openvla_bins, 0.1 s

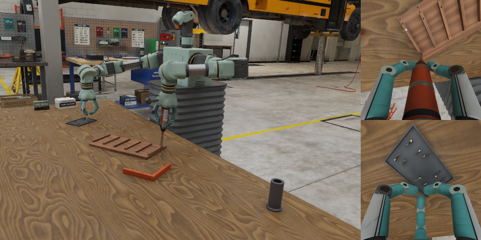R -529 -31 1754, -4 96 27, 15 -26 95, 14, tips 0 -15 133, 13 7 133, -13 7 132. L -71 17 1328, -13 91 40, -88 -29 37, 26, tips 0 22 145, 18 -10 145, -18 -10 145. Base. Camera 502, 4 -96 -27

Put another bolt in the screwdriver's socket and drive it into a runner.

128 128 128 128 128 128 24 128 128 128 128 128 128 128 128 128 130 129 126 134 127 132 21 128 128 128 128 128 128 128 128 128 128 128 128
